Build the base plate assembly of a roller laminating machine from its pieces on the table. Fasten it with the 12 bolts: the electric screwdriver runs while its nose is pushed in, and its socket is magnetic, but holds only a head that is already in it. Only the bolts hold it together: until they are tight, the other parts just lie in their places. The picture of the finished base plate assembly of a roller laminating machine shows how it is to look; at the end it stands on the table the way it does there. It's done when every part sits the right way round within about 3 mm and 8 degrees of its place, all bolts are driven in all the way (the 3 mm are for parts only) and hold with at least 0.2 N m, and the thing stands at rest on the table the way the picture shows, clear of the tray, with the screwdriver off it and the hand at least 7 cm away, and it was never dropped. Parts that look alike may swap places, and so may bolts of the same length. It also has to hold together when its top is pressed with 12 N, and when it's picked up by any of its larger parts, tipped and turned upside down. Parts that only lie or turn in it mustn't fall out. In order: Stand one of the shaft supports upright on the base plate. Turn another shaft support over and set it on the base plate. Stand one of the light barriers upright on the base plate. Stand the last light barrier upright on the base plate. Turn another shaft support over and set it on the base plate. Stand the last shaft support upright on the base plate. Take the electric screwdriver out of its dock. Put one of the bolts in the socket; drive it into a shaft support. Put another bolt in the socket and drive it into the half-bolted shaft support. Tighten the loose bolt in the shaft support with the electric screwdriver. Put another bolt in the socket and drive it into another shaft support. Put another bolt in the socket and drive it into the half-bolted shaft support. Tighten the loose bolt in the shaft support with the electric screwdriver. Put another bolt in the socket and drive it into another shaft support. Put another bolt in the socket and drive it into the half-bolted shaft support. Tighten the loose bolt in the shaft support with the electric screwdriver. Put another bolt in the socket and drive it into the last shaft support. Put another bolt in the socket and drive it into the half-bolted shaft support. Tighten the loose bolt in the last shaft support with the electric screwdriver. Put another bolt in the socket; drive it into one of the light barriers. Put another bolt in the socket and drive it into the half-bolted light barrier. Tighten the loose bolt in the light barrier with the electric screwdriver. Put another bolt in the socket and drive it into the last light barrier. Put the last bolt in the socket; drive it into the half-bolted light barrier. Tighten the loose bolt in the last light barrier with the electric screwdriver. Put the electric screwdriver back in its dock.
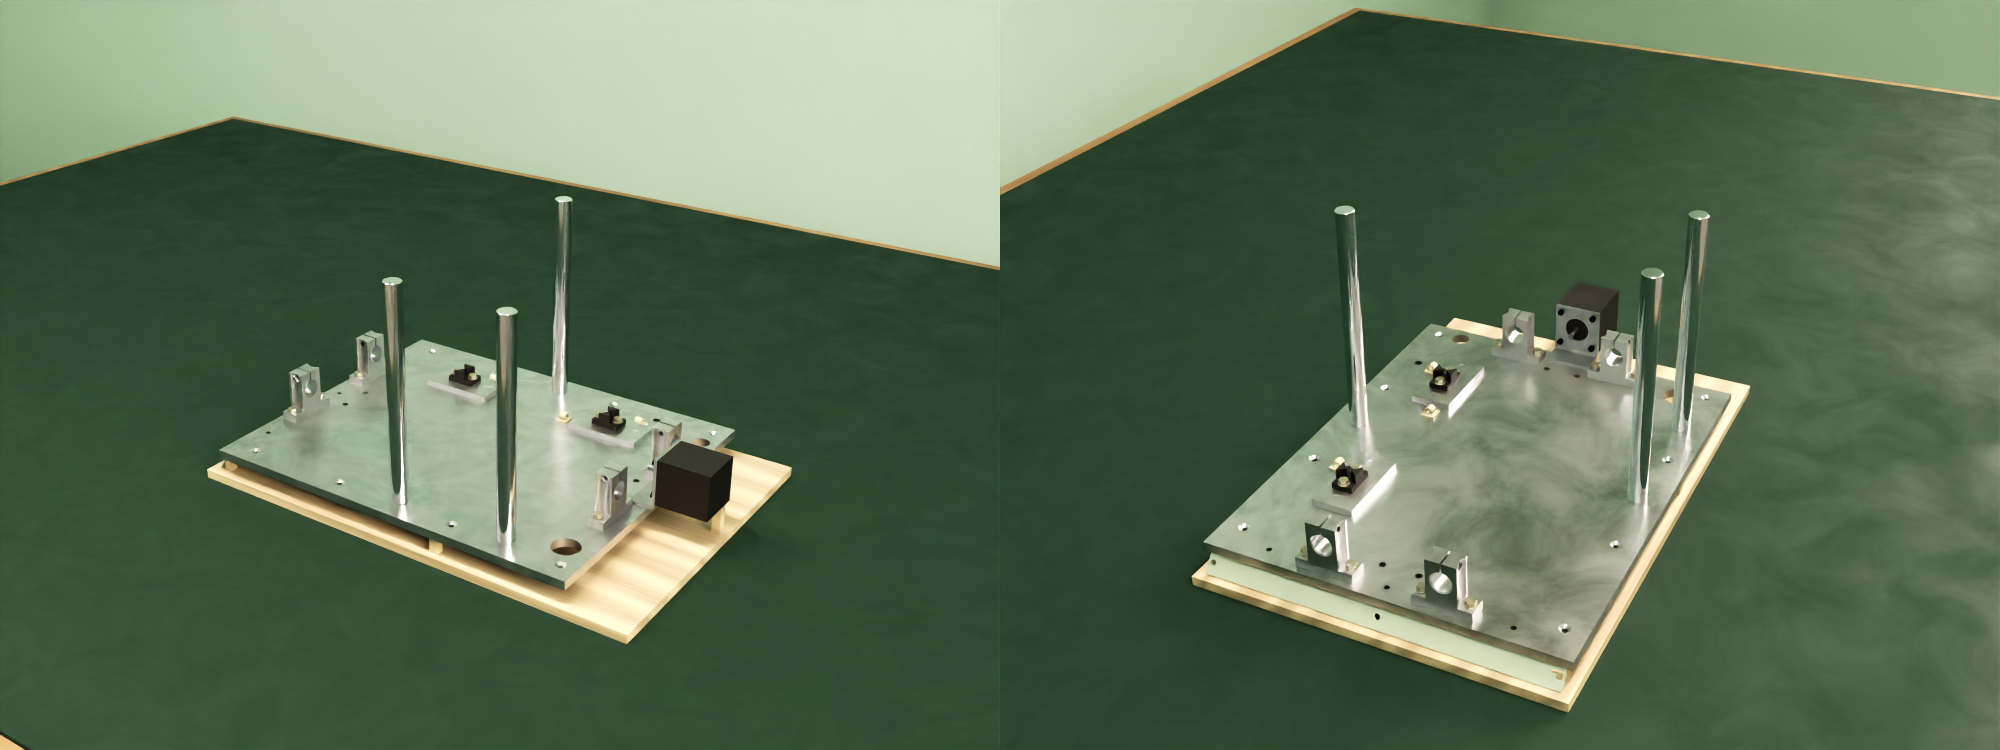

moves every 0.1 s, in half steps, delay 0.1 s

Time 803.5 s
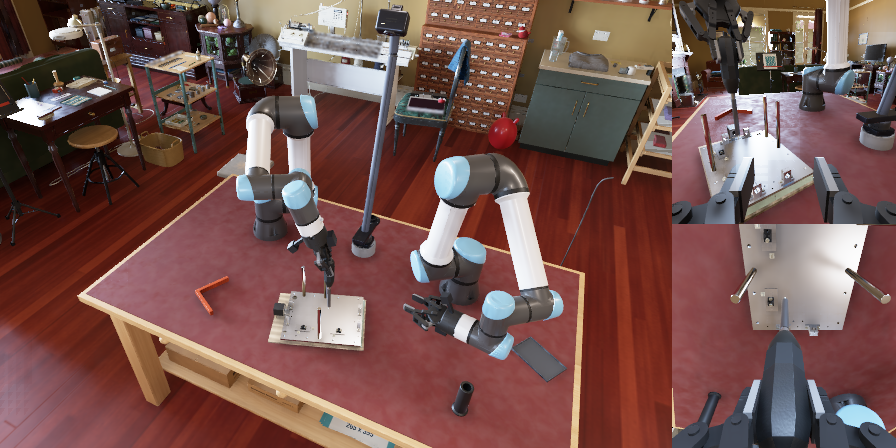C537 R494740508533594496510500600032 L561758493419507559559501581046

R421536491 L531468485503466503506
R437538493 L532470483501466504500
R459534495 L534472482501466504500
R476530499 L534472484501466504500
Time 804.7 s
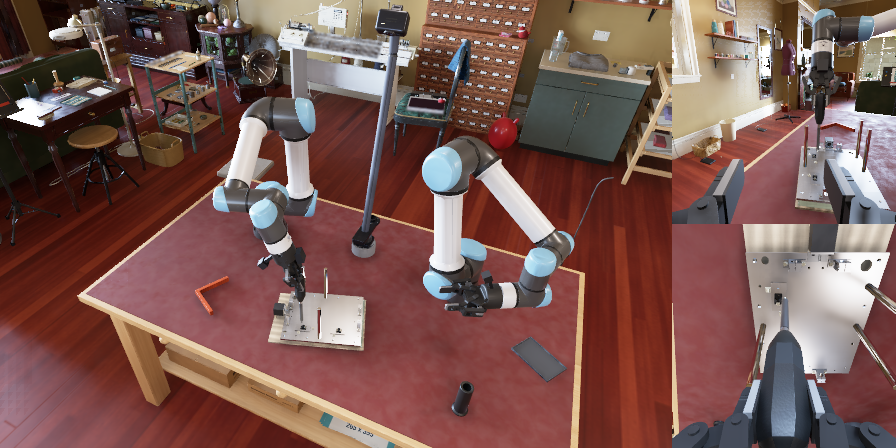C537 R474754506534594496510500600032 L582743483400501493493500600062

hold
hold
hold
hold
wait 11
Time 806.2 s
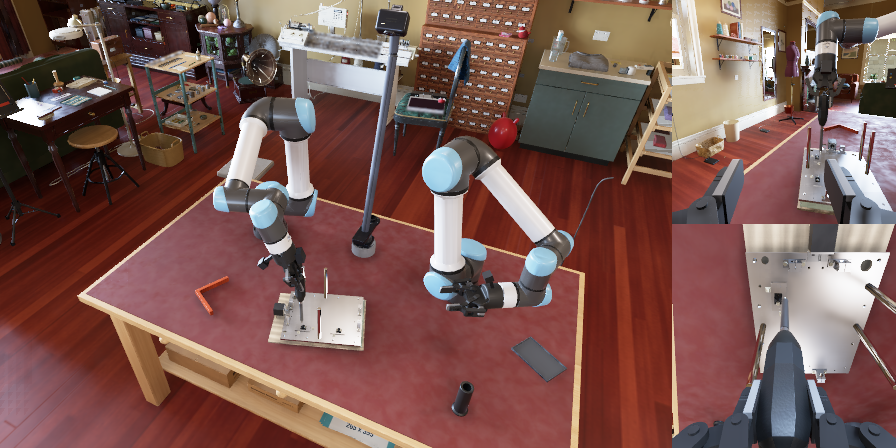C537 R474754506534594496510500600032 L583743482400500492492500600062

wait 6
R499500496
R498502490
R498500486
R498498486
R499500492
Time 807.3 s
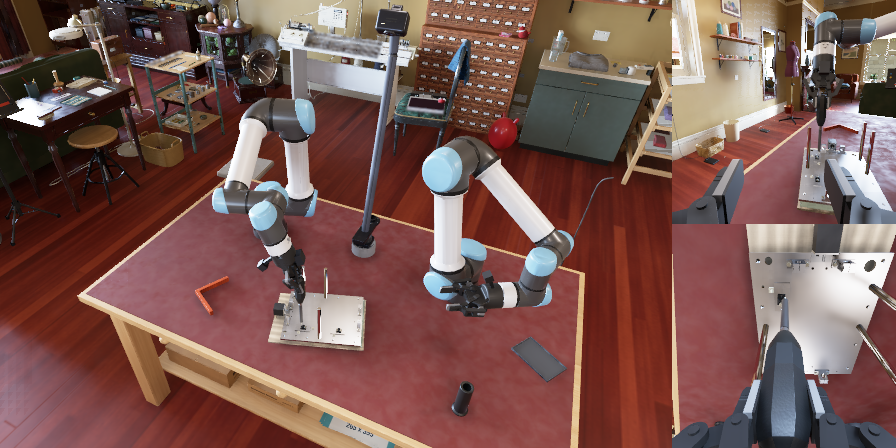C537 R474754504534594496510500600032 L583743482400500492492500600062

R499504498
R500506500
R500506500
R500504500
